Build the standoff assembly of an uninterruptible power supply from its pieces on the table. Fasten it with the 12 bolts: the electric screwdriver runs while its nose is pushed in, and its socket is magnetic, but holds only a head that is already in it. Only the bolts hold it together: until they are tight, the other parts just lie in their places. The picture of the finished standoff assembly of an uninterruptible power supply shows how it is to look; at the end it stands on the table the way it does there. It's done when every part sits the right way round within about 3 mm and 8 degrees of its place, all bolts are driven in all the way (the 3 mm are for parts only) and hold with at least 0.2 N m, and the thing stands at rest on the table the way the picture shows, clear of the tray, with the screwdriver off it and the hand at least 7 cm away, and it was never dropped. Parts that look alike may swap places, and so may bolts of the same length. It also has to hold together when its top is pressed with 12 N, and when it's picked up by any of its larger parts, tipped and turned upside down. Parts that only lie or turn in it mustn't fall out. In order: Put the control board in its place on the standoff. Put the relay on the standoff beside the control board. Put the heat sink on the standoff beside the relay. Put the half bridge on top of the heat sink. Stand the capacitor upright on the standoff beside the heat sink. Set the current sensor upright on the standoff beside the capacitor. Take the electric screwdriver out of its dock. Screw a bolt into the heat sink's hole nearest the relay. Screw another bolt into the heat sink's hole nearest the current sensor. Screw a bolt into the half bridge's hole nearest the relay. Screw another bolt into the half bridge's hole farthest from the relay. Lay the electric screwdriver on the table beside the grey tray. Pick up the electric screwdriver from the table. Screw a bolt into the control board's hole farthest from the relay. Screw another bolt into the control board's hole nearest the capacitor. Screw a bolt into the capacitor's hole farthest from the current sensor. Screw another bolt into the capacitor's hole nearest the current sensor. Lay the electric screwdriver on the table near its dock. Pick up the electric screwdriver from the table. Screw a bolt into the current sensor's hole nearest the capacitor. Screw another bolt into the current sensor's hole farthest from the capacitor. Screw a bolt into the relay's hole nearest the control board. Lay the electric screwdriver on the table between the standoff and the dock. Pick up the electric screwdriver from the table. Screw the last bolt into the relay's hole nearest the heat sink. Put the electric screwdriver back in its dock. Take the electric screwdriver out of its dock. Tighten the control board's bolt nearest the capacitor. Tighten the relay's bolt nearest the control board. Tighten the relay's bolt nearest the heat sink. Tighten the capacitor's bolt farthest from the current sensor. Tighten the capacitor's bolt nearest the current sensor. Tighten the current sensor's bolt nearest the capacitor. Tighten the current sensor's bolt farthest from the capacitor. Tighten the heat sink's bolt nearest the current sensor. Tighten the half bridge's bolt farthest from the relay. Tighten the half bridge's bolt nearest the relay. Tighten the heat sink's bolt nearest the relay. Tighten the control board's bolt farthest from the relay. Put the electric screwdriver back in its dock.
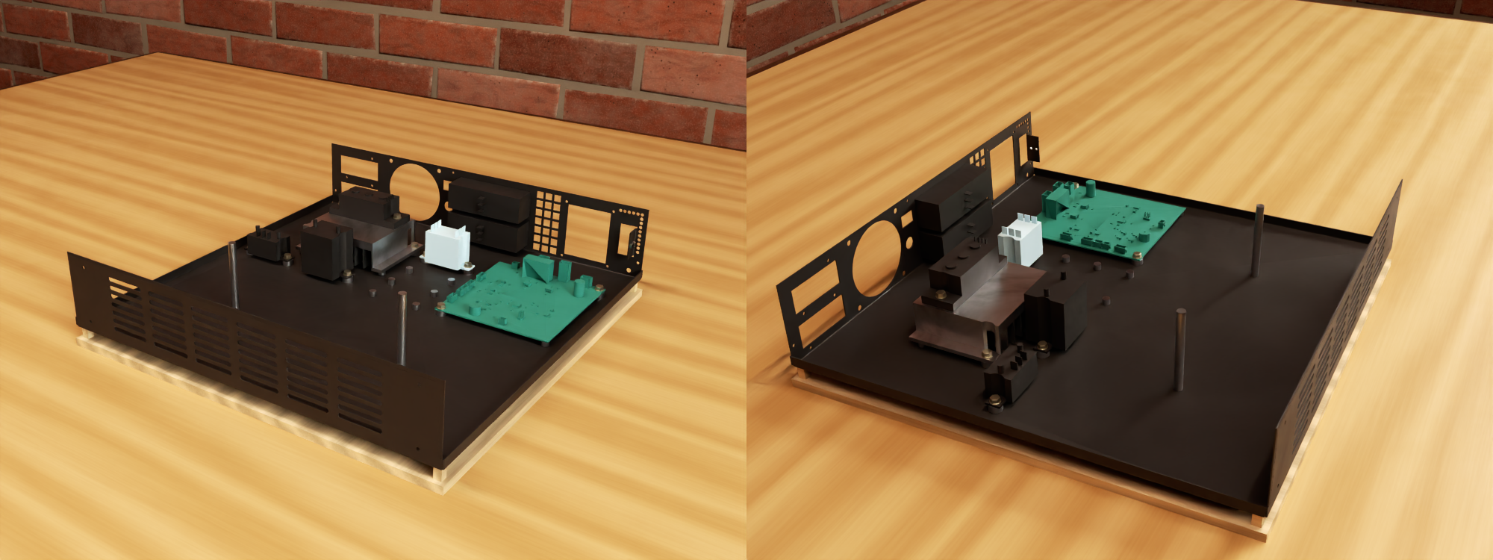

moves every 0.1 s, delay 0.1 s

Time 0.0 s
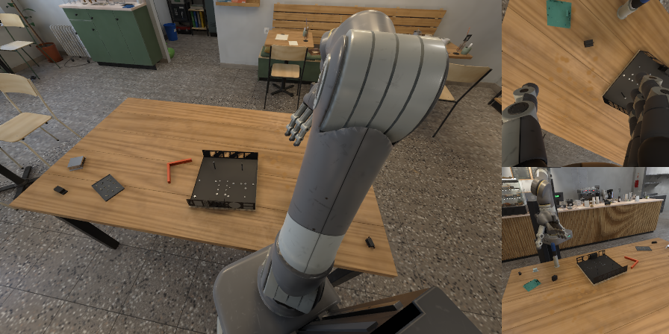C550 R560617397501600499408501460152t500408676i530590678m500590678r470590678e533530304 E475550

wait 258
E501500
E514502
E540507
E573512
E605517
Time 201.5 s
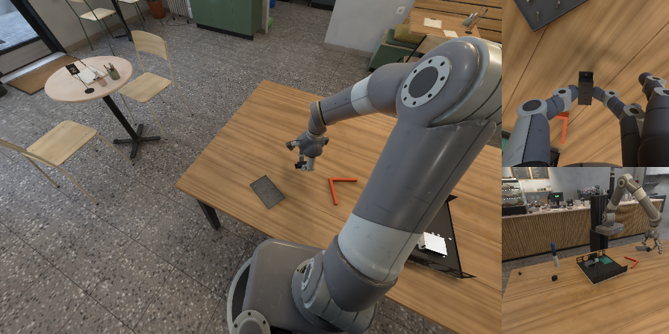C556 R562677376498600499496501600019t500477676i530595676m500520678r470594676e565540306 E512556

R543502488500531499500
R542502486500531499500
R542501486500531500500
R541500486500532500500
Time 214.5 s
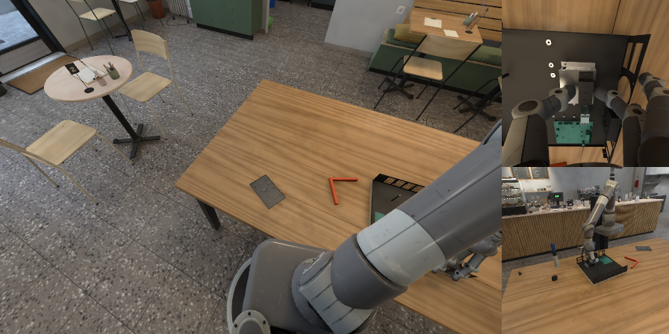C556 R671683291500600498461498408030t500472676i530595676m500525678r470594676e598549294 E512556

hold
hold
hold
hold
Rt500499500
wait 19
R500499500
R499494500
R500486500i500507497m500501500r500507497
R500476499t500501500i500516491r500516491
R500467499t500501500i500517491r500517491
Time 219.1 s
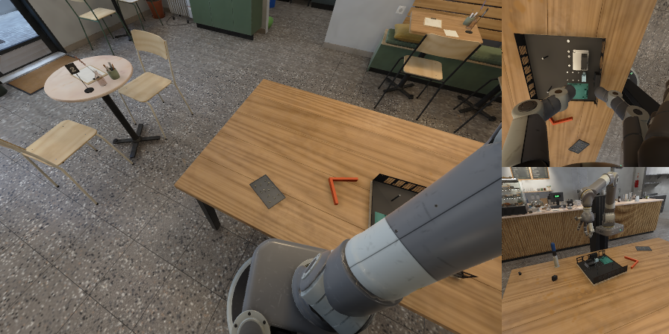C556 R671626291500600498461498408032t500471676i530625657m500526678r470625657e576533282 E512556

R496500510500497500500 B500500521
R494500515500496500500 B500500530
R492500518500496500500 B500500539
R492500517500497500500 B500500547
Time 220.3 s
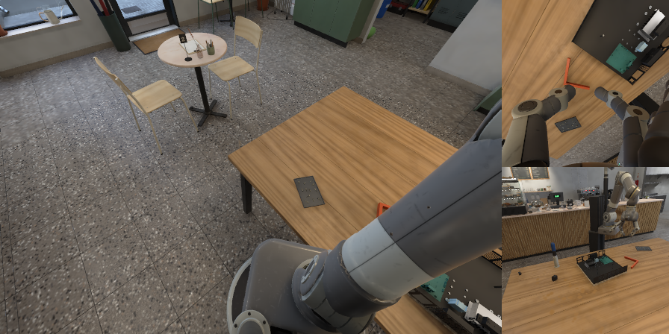C556 R663626307500600498474498404032t500471676i530625657m500526678r470625657e572532283 E512556

R498500503 B500500580
R499500500 B500500577
R501500498 B500500575
R502500496500501500500 B500500571
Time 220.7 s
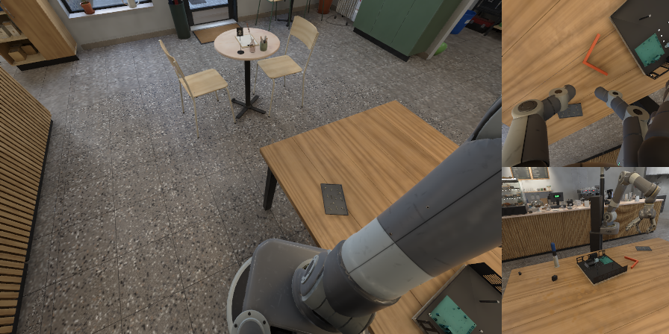C556 R663626308500600498475498403032t500471676i530625657m500526678r470625657e571532285 E512556

R503500494 B500500567
R504500492500502500500 B500500561
R505500490500503500500 B500500554
R507500488500503500500 B500500546
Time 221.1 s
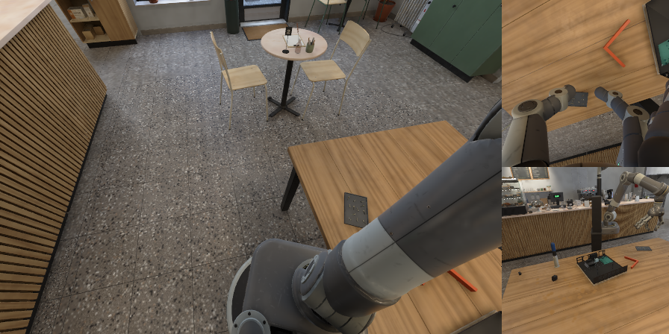C556 R664626306500600498473498404032t500471676i530625657m500526678r470625657e573532284 E512556

R507500486500503500500 B500500538
R507500485500503500500 B500500530
R508500483500504500500 B500500521
R508500483501504500500 B500500511
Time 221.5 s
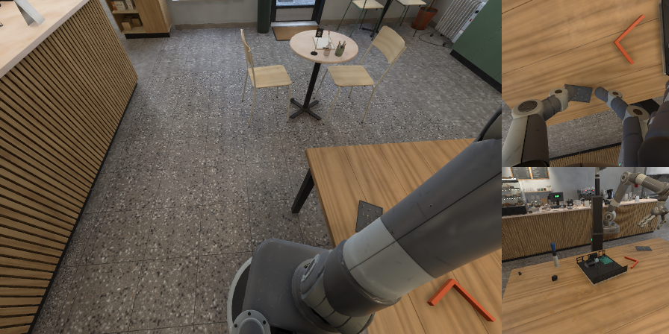C556 R667626299500600497467498405032t500471676i530625657m500526678r470625657e575532283 E512556

R508500482501504500500 B499500503
R507500483500504500500 B493500500
R504499488 B485500499
R502499492 B476500499
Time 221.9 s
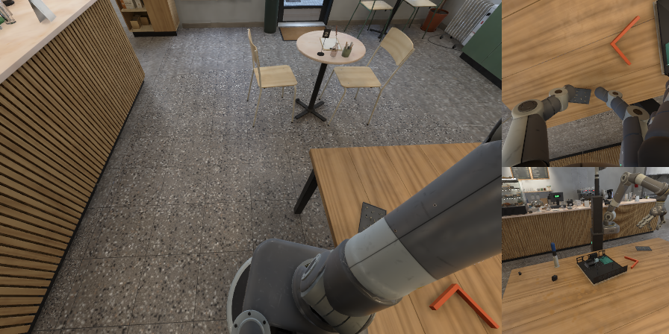C556 R670626292499600498462498408032t500471676i530625657m500526678r470625657e576533281 E512556

B468500499
B461500500
B454500500
B448500500
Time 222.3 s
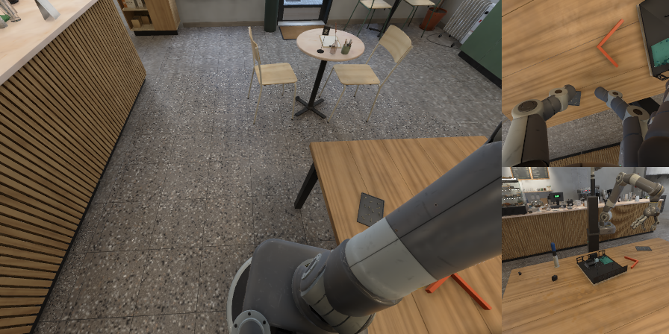C556 R671626291500600498462498408032t500471676i530625657m500526678r470625657e576533279 E512556

B442500499
B438500499
R500500500500501500500 B434500500
B432500500
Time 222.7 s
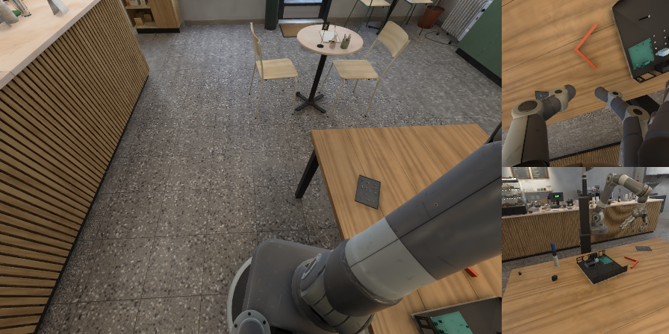C556 R671626291500600498462498408032t500471676i530625657m500526678r470625657e576533278 E512556

B431500500
B431500500
B432500499
B433500499
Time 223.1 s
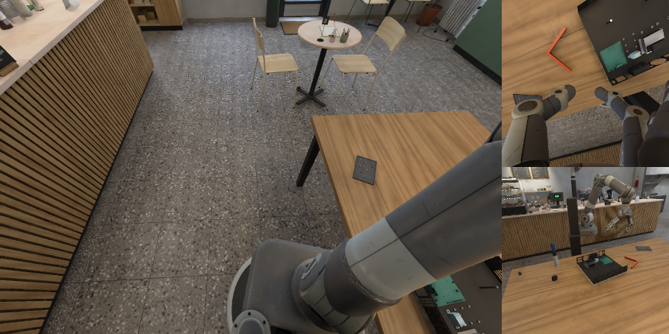C556 R671626291500600498461498408032t500471676i530625657m500526678r470625657e576533279 E512556

R500500499 B436500500
B440500500
B444500500
B450500500
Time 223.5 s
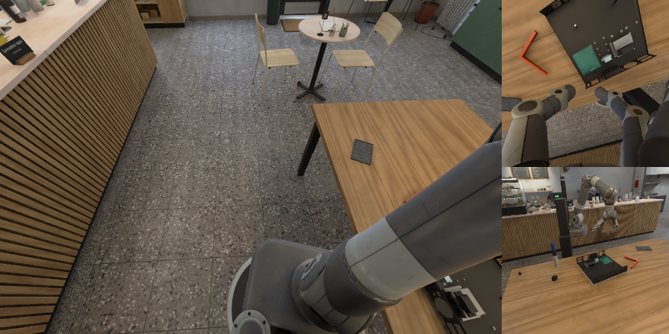C556 R671626291500600498461498408032t500471676i530625657m500526678r470625657e577533282 E512556

B457500500
B464500499
B471500499
B479500500
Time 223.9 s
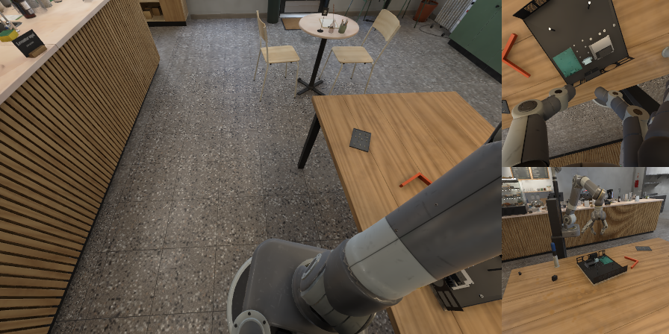C556 R671626291500600498461498408032t500471676i530625657m500526678r470625657e577533281 E512556

B488500500
R500500502
R500500501 B500500496
R501500497 B501500491
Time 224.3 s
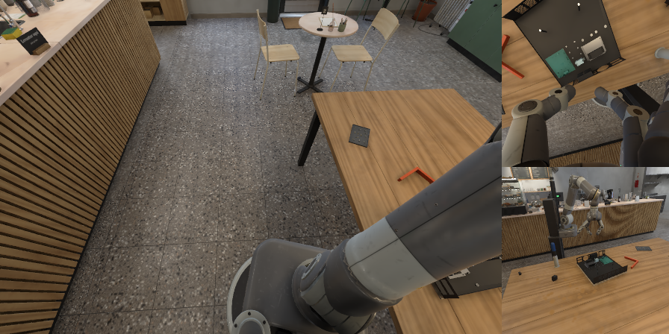C556 R671626291500600498461498408032t500471676i530625657m500526678r470625657e577533282 E512556

R503499491500502500500e502500495 B500500484
R504500488500503500500 B500500478
R504500487500503500500 B500500473
R504500489500502500500 B500500468
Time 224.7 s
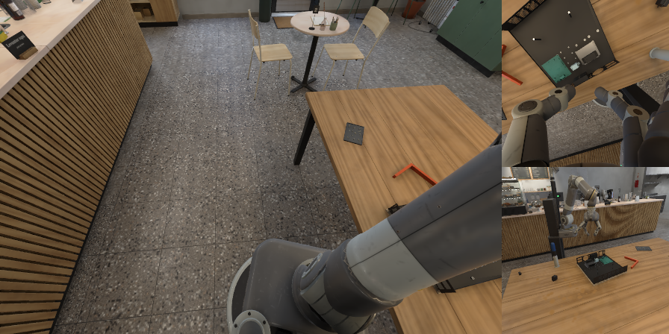C556 R672626288500600498459498409032t500471676i530625657m500526678r470625657e578533281 E512556

R504500489500502500500 B500500462
R504500488500503500500 B500500456
R504500488501503500500 B500500451
R503500489501502500500 B500500447
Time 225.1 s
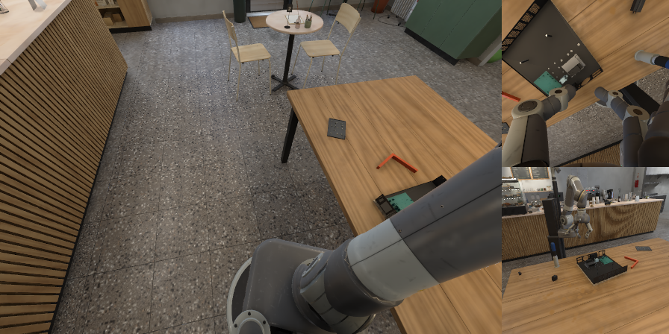C556 R673626283500600497456497410032t500471676i530625657m500526678r470625657e579533280 E512556

R502500489500502500500 B500500443
R502500490499502500500 B500500438
R503500491500502500500 B500500434
R503500491500502500500 B500500430
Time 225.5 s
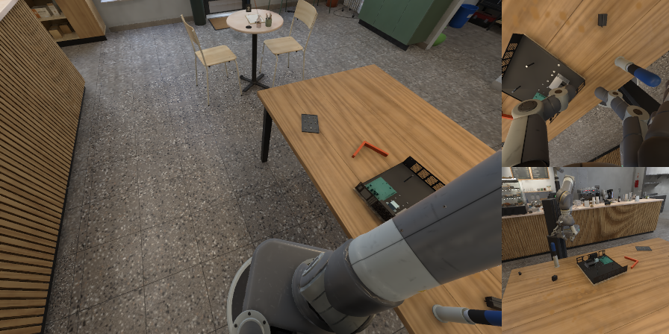C556 R675626278499600498453498412032t500471676i530625657m500526678r470625657e580534280 E512556

R502500491500502500500 B500500427
R501499492 B500500424
R501499493500501499500 B500500422
R502500494500502499500 B500500420
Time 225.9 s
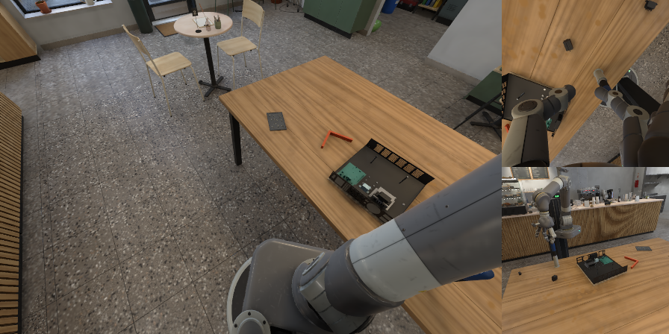C556 R676626274499600498450498413032t500471676i530625657m500526678r470625657e582534278 E512556

R501500496 B500500418
R501500497 B500500417
R500500496 B500500416
R500500497500501500500 B500500415
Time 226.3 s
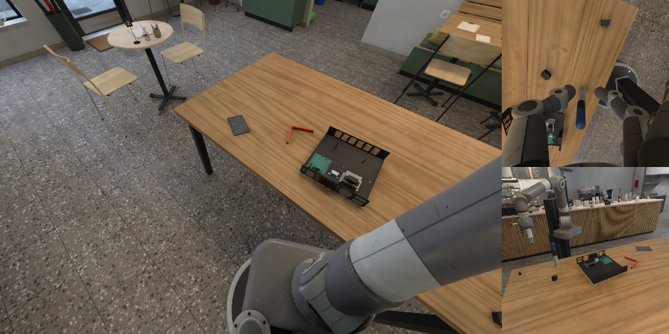C556 R676626272500600498449498414032t500471676i530625657m500526678r470625657e581534279 E512556

R500499498 B500500414
B500500415
R500500500 B500500417
R500500502 B500500418
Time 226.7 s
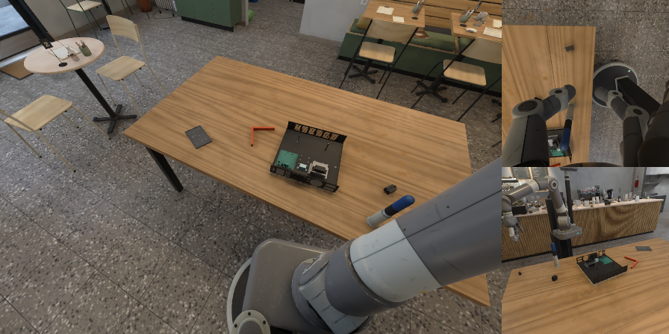C556 R676626271499600498448498415032t500471676i530625657m500526678r470625657e582534278 E512556

R499500503 B500500419
R499500503500499500500 B500500421
R499500503 B500500424
R499500505500499500500 B500500427
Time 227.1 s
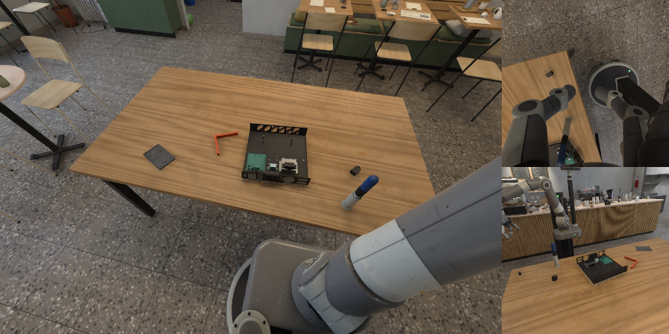C556 R676626272500600498449498414032t500471676i530625657m500526678r470625657e582534279 E512556

R498500506500499500500 B500500430
R498499506500498500500 B500500433
R498499506 B500500437
R498500508500499500500 B500500442
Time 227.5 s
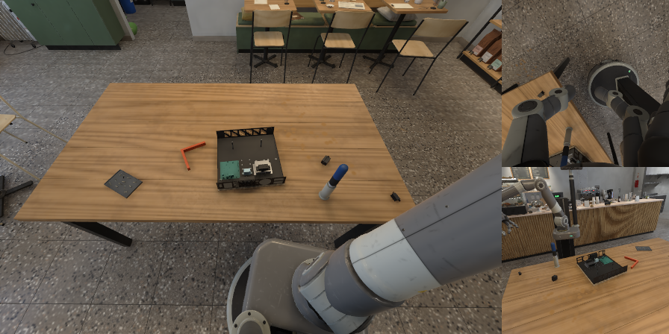C556 R676626275499600498450498413032t500471676i530625657m500526678r470625657e581534279 E512556

R498500509500498500500 B500500446
R497500509500498500500 B500500451
R497500509500498500500 B500500456
R497500510500498500500 B500500461
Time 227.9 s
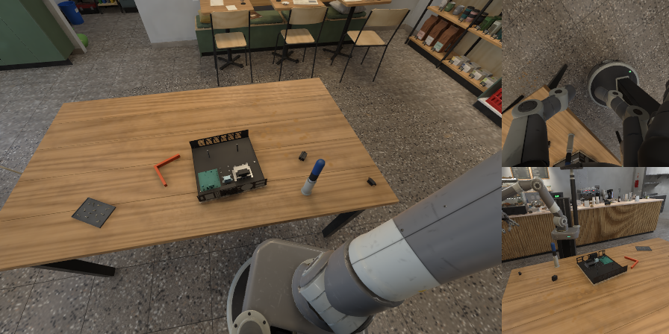C556 R675626278499600498453498412032t500471676i530625657m500526678r470625657e580534280 E512556

R497500510500498500500 B500500466
R496500510500497500500 B500500472
R496500511500497500500 B500500478
R496500513500498500500 B500500483
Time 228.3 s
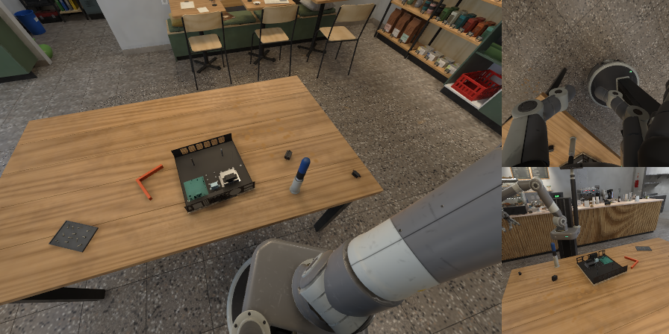C556 R673626283499600498456498410032t500471676i530625657m500526678r470625657e579533280 E512556

R496500513500498500500 B500500489
R496500512500497500500
R496499511500497500500
R496499510
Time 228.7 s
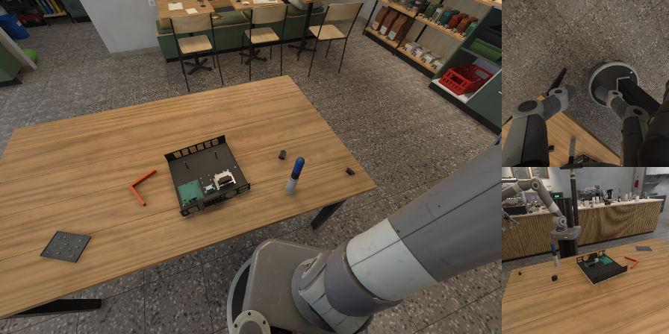C556 R672626288499600498459498409032t500471676i530625657m500526678r470625657e578533281 E512556

R498500506500499500500
R499500502
hold
R500500500
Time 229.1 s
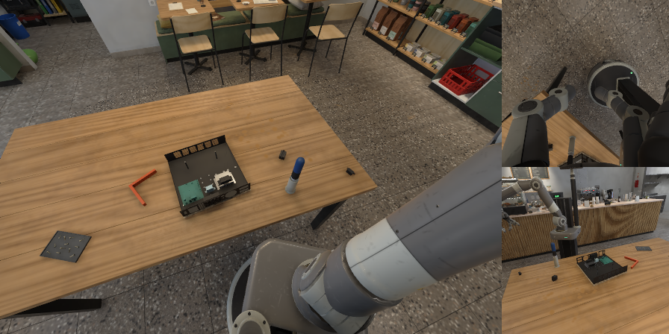C556 R671626291500600498461498408032t500471676i530625657m500526678r470625657e577533281 E512556

hold
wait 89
R499501502500499500500
R496503507500498500500
R492505514500496500500
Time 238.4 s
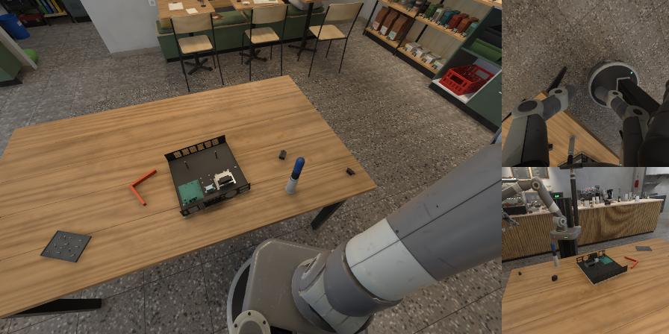C556 R671626291500600498462498408032t500471676i530625657m500526678r470625657e577533282 E512556

R487508524500493500500
R482511532500491500500
R479514538500489500500
R478516541501487500500
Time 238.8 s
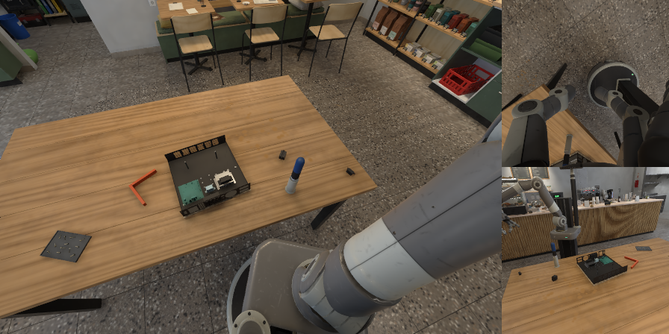C556 R665629301500600498471498404032t500471676i530625657m500526678r470625657e574532283 E512556

R477516544501487500500
R475515544500487500500t500499500m500501499
R473515543500487500500
R471516541501487500500m500501500
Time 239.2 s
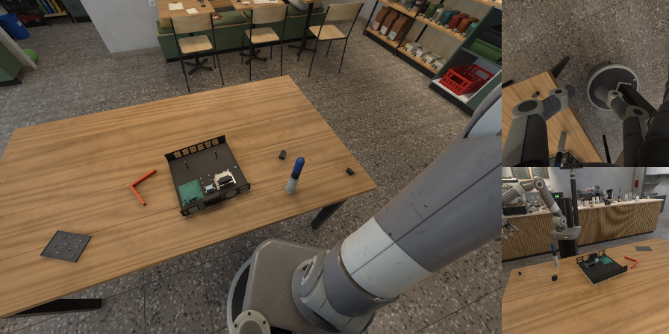C556 R654637323500600498493498400032t500471676i530625657m500526678r470625657e570533288 E512556

R470515539501487500500
R468514538501487500500t500499500m500501500
R465514535501488501500m500501500
R465514533501488500500t500499500
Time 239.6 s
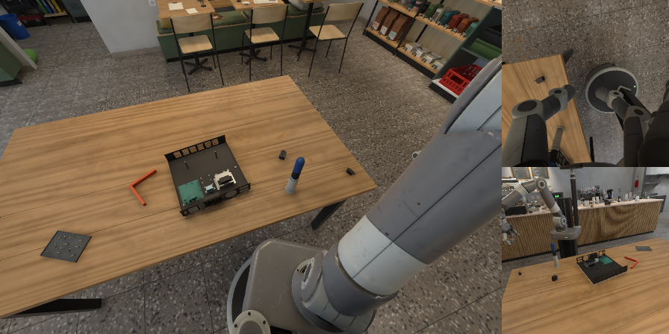C556 R642643338500600499510499401034t500470676i530625657m500527678r470625657e567533291 E512556

R465514533501487500500m500501500
R464514533501487500500
R464515534500487500500
R463515532500487500500t500499500m500501500
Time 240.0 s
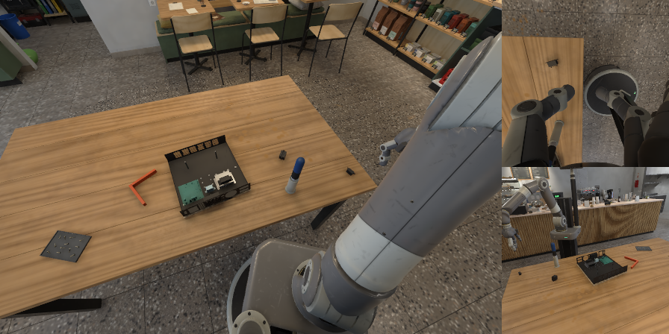C556 R626650353500600500530500404035t500470676i530625657m500528678r470625657e564534295 E512556

R461515529501488500500
R459514526501488501500
R457514525501488501500
R457514526501488500500t500499500m500501500
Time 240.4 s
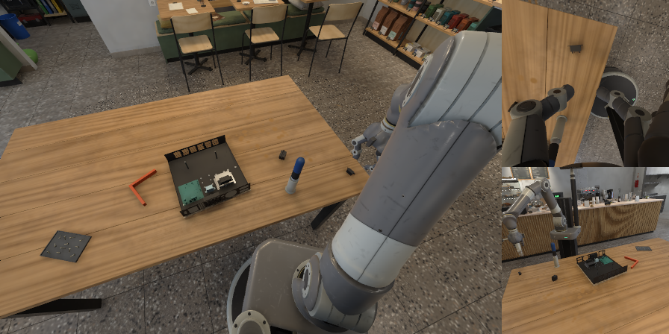C556 R607657368500600500549500413037t500469676i530625657m500529678r470625657e559536301 E512556

R458514526501488500500
R458513526501487500500
R456514524500487500500e492506512
R455515522500488500500t500499500m500501500
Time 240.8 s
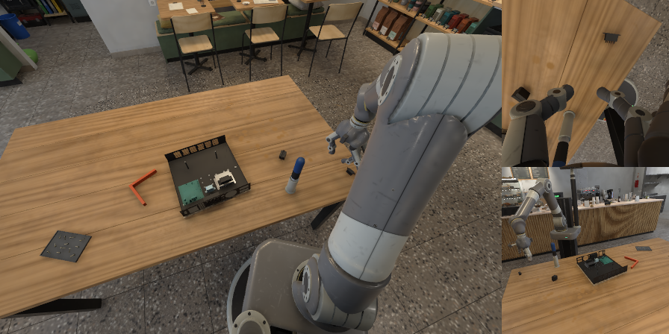C556 R590663378500600500563500423038t500468676i530625657m500530678r470625657e555538306 E512556

R455515521501489500500
R455514521501489500500
R454514519501488500500
R454514518501488501500t500499500
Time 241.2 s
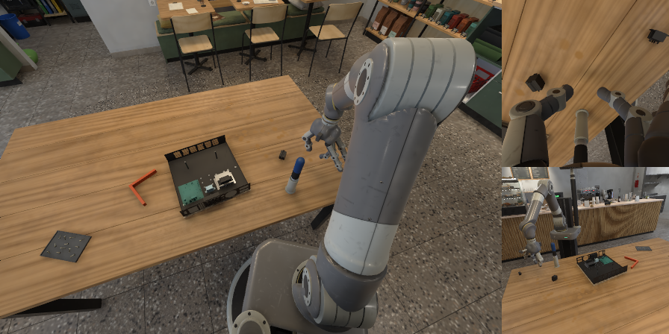C556 R568670389501600500578500437040t500468676i530625657m500531678r470625657e549542314 E512556

R454514519501489501500
R457512519500489500500
R462510516500490500500
R470507512501493500500
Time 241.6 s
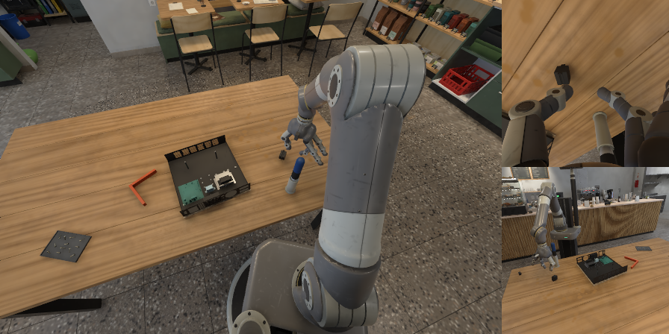C556 R548676397500600500588500452040t500467676i530625657m500531678r470625657e542547320 E512556

R480505508501495500500
R488503505
hold
hold
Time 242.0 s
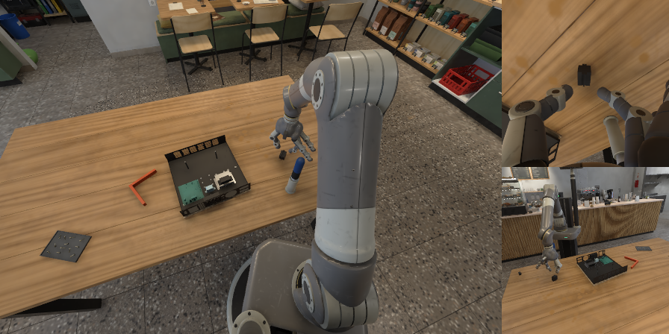C556 R541678400501600501590500457040t500467676i530625657m500531678r470625657e540549322 E512556

hold
R500500500
hold
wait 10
R500503500500499500500
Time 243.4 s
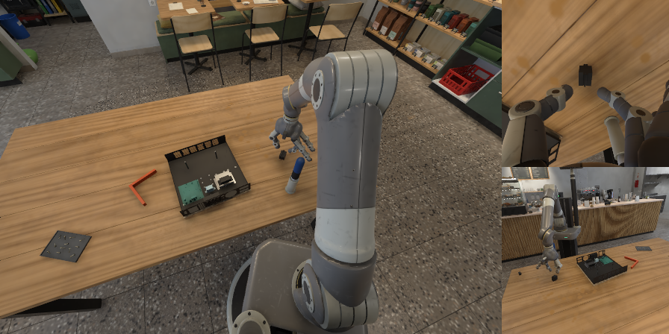C556 R540678400500600501590500457040t500467676i530625657m500531678r470625657e540549322 E512556

R500507501
R501513501
R501518501500500501500
R501519500
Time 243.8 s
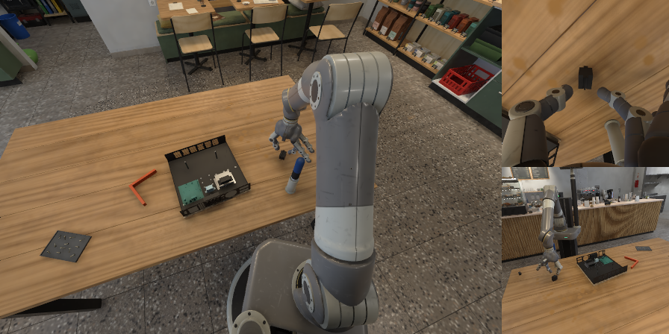C556 R541683401500600501591501458040t500467676i530625657m500531678r470625657e540552325 E512556

R501518500501499500500
R501515500
R500513500
R500510500
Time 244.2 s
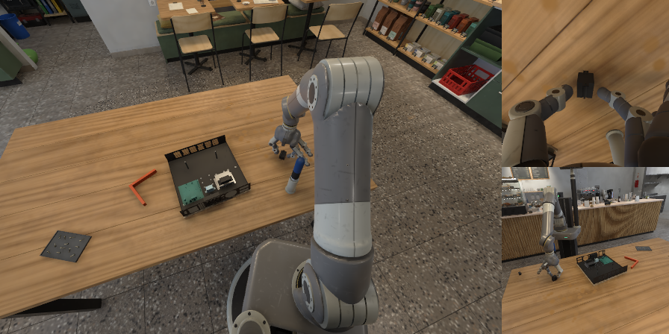C556 R541690401500600501591501459040t500467676i530625657m500531678r470625657e540555328 E512556

R500507499
hold
R501501500
hold
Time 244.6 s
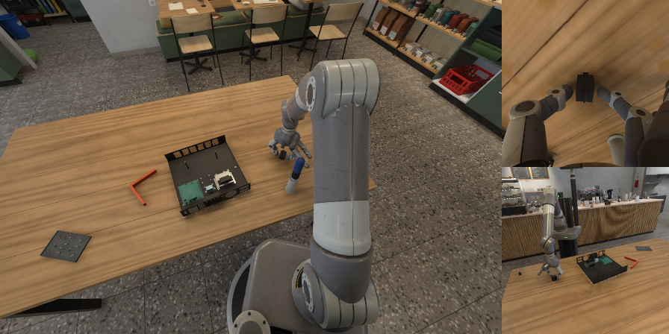C556 R541692400500600502591501459040t500467676i530625657m500531678r470625657e540556329 E512556

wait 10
Rt500505500m500495500
hold
Rt500505500m500495500
Rt500505500m500495500
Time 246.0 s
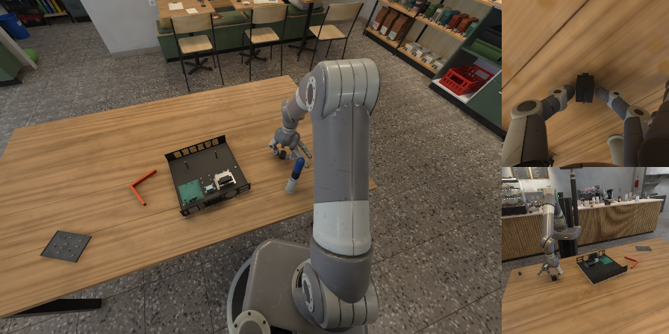C556 R541692401500600502591501459033t500470676i530625657m500527678r470625657e540556329 E512556

Rt500505500m500495500
Rt500505500m500495500
Rt500502500m500495500
Rt500502499i500499501m500497499r500499501
Rt500505498i500494505m500493497r500494505
Ri500493506m500493497r500493506
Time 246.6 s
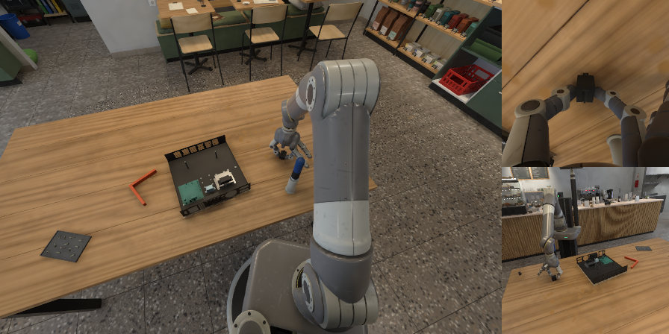C556 R541692401500600502591501459025t500474676i530624657m500522678r470625657e540556329 E512556

Rt500506498i500492506m500492497r500493506
Ri500492506r500492506
Ri500492506r500492506
Rt500505499i500492505r500492506
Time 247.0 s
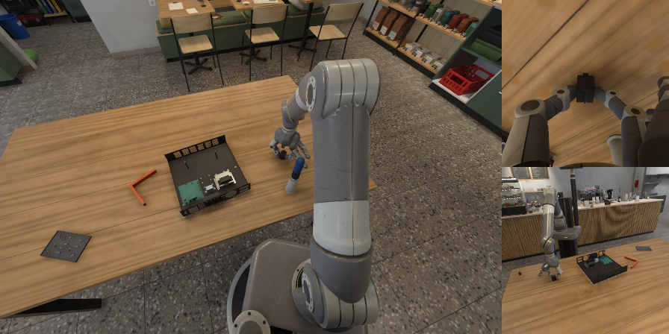C556 R541692401500600502591501459024t500475676i530616664m500522678r470617663e540556329 E512556

Ri500492505r500492505
Ri500492505r500493504
Ri500493504m500492498r500495503
Ri500493504r500495503
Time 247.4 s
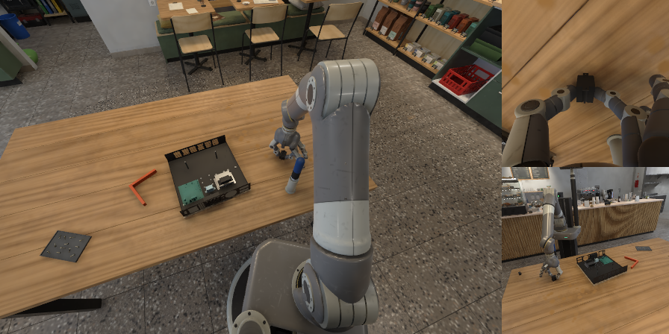C556 R541692401500600502591501459024t500475676i530606671m500522678r470606671e540556329 E512556

Rr500495503
Rr500496502
hold
Rr500498500
Rr500499500
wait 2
